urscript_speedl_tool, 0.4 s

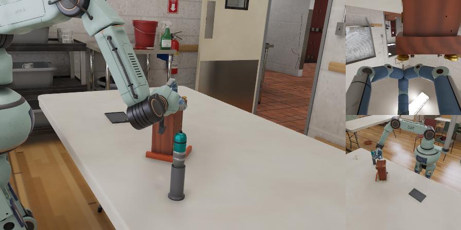R 23 258 1069, 32 1 95, -82 -50 28, 1, tips 0 -8 132, 7 5 132, -7 4 131. Base. Camera 494, 2 29 96, 100 -6 0

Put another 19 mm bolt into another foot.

speedl(in_tool([0.012, -0.003, 0.003, 0.02, 0.04, 0.02]), a=5)
rq_move(255)
set_thumb([0.000, 0.000, 0.000])
set_index([0.000, 0.000, 0.000])
set_middle([0.000, 0.000, 0.000])
set_base([0.000, 0.000, 0.000])
